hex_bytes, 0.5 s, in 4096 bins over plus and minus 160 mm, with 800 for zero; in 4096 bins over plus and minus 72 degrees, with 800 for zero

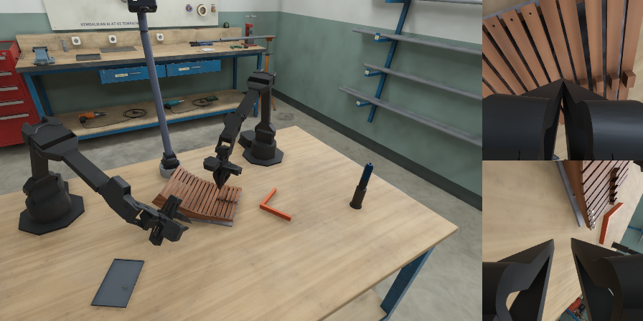R -149 667 632, 62 67 42, 40 -72 56, 17. L -59 678 847, -13 96 -24, 88 0 -48, 0. Camera 751, 2 54 84, 100 -4 0

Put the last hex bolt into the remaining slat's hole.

7F161861B90E7ABBCEC51800800800800800800FFF
